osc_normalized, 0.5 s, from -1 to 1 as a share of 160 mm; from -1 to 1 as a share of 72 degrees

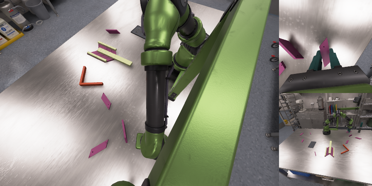R -30 447 793, 0 0 -100, -91 -42 0, 27. Camera 11 450 1282, 21 -34 -92, -85 -52 0

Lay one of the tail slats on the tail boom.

[0.569, -0.054, 0.258, 0.002, 0.000, -0.127, 0.59]
